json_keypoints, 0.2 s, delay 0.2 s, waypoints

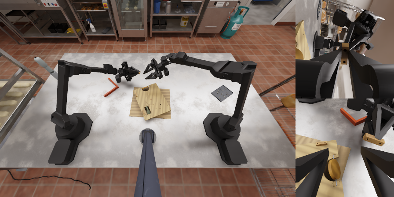R 386 13 900, -17 79 -58, 97 25 5, 46. L 429 69 888, -25 -95 20, 23 14 96, 8. Head 0 60. Camera -93 0 1412, 50 0 -87, 0 -100 0
{"right": {"points": [406.5, -82.4, 969.4, 353.5, 4.6, 897.8, 417.6, 21.3, 901.4]}, "left": {"points": [458.9, 183.0, 864.3, 432.3, 71.2, 901.5, 425.8, 67.3, 874.2]}, "head": [0.001, 1.046]}

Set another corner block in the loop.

{"right": {"points": [424.1, -96.9, 964.4, 376.0, 4.9, 911.3, 441.7, 10.8, 904.4]}, "left": {"points": [458.3, 183.0, 865.2, 430.6, 70.6, 898.3, 426.0, 67.8, 879.0]}, "head": [-0.003, 1.047]}
